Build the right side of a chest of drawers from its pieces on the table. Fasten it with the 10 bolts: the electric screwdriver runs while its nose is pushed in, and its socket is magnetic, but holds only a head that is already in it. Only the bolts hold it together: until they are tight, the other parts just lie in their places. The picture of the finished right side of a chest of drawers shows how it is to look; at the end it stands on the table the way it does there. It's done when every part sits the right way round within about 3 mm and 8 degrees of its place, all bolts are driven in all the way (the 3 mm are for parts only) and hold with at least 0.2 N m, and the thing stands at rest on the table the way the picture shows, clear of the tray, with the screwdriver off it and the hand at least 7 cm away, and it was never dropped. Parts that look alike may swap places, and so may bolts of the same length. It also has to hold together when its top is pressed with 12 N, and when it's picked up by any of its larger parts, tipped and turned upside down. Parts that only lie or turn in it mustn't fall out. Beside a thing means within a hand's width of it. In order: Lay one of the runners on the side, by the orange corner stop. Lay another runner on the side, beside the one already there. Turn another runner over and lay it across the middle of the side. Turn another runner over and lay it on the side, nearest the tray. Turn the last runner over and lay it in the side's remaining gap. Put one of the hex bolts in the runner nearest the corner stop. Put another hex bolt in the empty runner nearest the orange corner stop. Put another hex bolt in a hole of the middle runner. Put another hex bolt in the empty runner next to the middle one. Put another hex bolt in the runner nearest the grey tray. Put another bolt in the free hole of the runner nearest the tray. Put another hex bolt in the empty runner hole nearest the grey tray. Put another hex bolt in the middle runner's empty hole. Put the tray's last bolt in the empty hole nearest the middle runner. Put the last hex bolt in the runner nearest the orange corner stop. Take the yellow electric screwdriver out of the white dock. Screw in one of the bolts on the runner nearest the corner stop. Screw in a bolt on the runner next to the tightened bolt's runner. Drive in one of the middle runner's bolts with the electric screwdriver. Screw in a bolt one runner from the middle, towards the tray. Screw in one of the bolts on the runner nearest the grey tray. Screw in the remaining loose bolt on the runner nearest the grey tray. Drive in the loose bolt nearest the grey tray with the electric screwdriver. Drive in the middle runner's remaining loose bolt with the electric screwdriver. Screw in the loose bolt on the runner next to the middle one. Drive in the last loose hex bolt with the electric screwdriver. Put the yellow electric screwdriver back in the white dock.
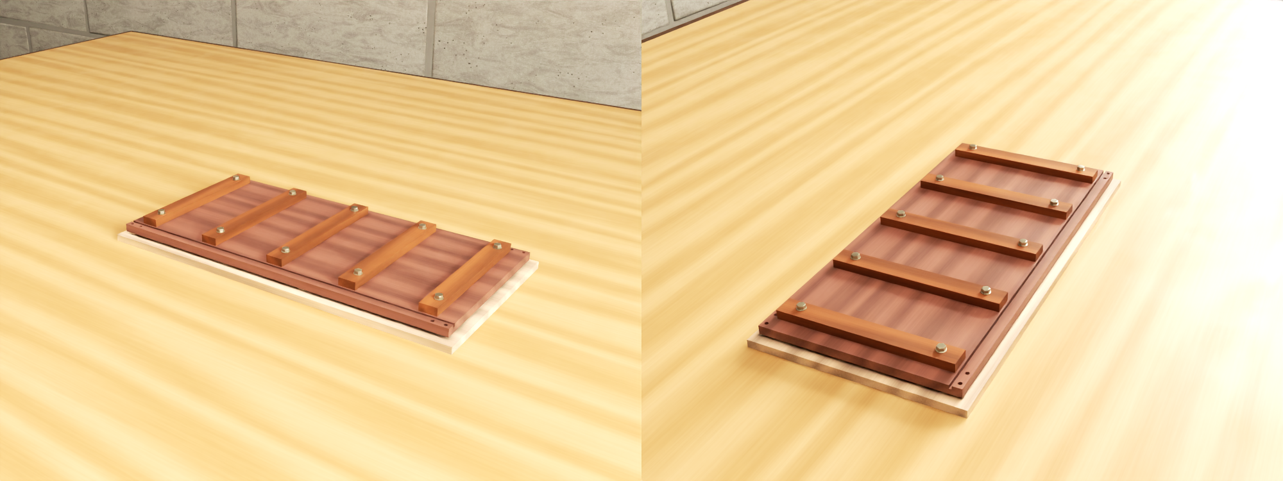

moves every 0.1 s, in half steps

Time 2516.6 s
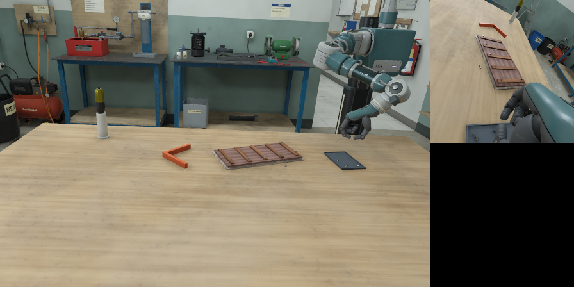C522 R627604525489599488407494536000t517536606i518558608m506544574r490540566l479539560e615538591

R502568502
R504580504
R504578502
R502564502e522530493
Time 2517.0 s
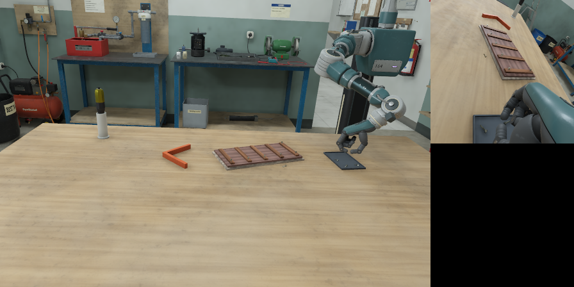C522 R627619525489599488407494536000t517536606i518558608m506544574r490540566l479539560e619546590

R500546502
R500526502
hold
hold
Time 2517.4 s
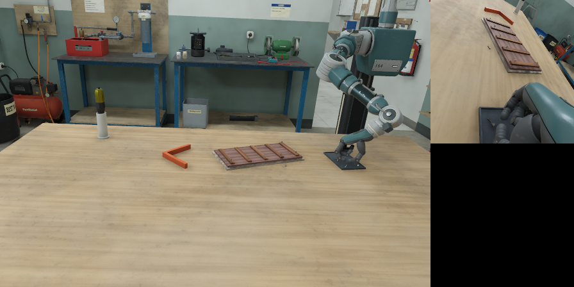C522 R627626525489599488407494536000t517536606i518558608m506544574r490540566l479539560e621548589

hold
hold
R502498502
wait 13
R500498498
R500500494500500502500
R499502492
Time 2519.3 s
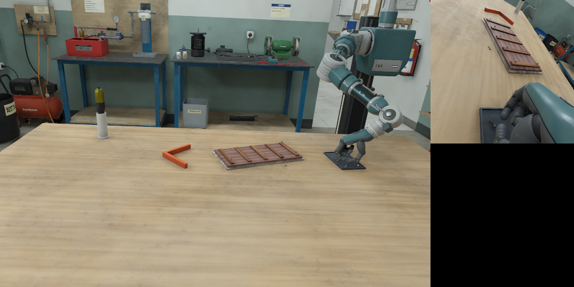C522 R626626524489599488407494536000t517536606i518558608m506544574r490540566l479539560e621548589

R499504492
R497502492
R499502492
R500504494
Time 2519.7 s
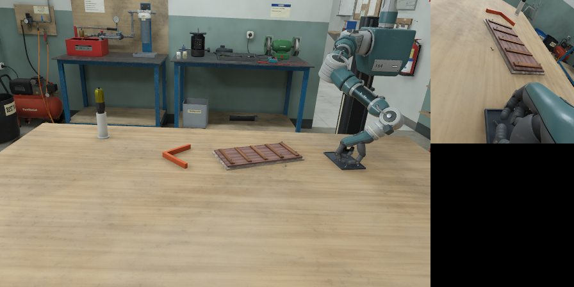C522 R626627522488599488407493536000t517536606i518558608m506544574r490540566l479539560e623549588

R500508498
R500508500
R502508502
R502506502
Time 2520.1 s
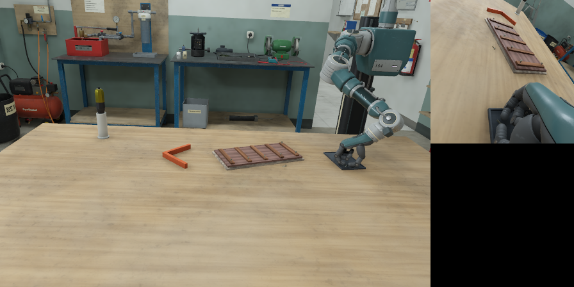C522 R625629521488599488407493536000t517536606i518558608m506544574r490540566l479539560e624550588

R502506502
R502506502
R502506504
R500498502
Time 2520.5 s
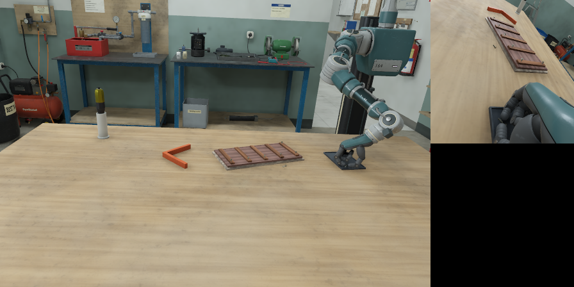C522 R626629521489599487407494536000t518536606i518558608m506544574r490540566l479539560e625551588

R500498502
hold
hold
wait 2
Rt500503500i501495499
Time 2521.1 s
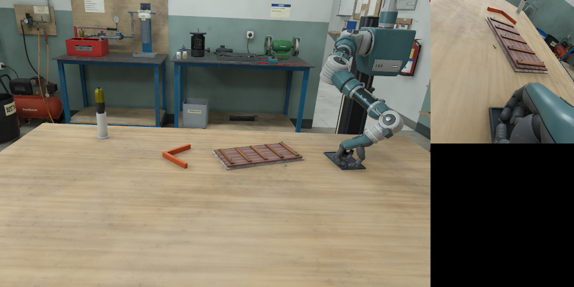C522 R625629521489599488407494536000t518536606i518558608m506544574r490540566l479539560e624551588

Rt500504500i501495500
Ri501495500
Rt500503500i500496500
Rt500503500
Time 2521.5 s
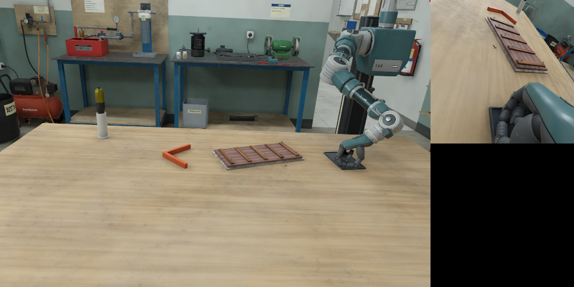C522 R625629521488599488407494536000t518540606i519553608m506544574r490540566l479539560e625551588

Rt500499500i500499500
Rt500501498i500498498m500500499r500500499l500501499
Rm500500497r500500497l500501498
Rt501502498i501497498l501500497
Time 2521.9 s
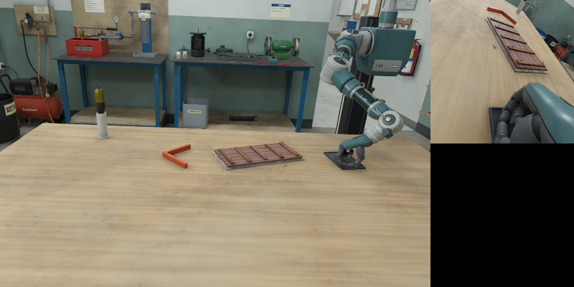C522 R625629521488599488407493536000t517539606i519552608m507544573r490540565l479539559e625551588

Rt500503499m500500497r500500497l500500497
Rm500500497r500501498
hold
Rt500502499m500500498r500501499l500501499
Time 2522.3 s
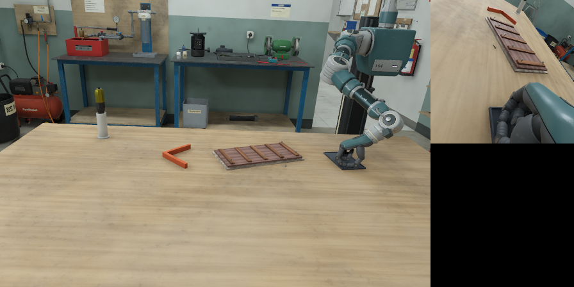C522 R625629521488599488407493536000t517539606i520552608m507544569r490541562l479539556e625551588

hold
hold
hold
hold
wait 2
